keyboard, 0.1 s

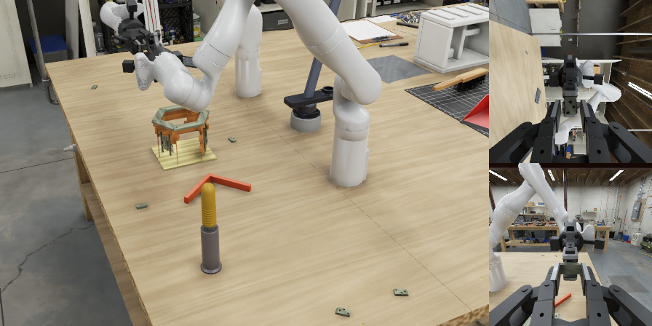R -271 483 1438, 42 -1 -91, -91 0 -42, 28. L -251 483 1395, -41 0 91, 0 -100 0, 28. Camera 827, 0 51 86, 100 0 0

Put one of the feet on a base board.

R> x28 L> d2 s6
